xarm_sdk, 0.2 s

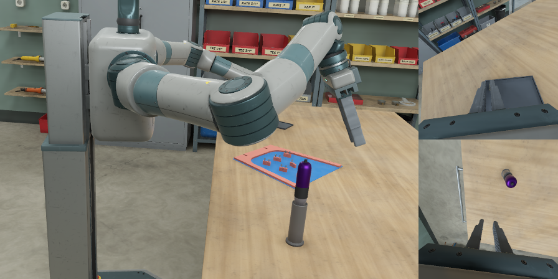R 585 -418 312, 40 -14 -90, 19 98 -6, 27. L 694 732 36, 34 62 -71, 81 -58 -12, 12. Base. Camera 103 -1354 632, 14 93 -33, 99 -13 6
right.set_servo_cartesian([585.3, -417.8, 312.3, -175.9, 24.9, 170.9])
right.set_gripper_position(181)
left.set_servo_cartesian([694.1, 731.9, 35.6, -170.2, -44.3, 47.4])
left.set_gripper_position(80)
base.move(0.0, 0.0, 0.0)

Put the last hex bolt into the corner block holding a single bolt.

right.set_servo_cartesian([585.3, -417.9, 312.2, -175.9, 24.9, 170.9])
left.set_servo_cartesian([694.1, 732.1, 25.2, -170.2, -44.3, 47.4])
base.move(0.0, 0.1, 0.0)
